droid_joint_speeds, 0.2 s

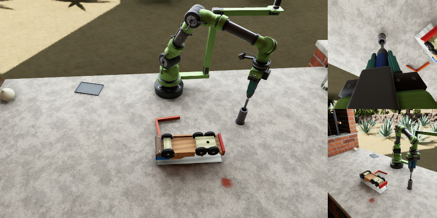R joints -36 22 21 83 -35 91 -21, 279 348 988, 0 0 -100, 78 -63 0, 33. Camera 1060 -114 1685, -70 6 -71, 7 100 1

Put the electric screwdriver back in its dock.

[0.00, 0.08, 0.00, 0.24, 0.12, -0.40, 0.20, 0.76]
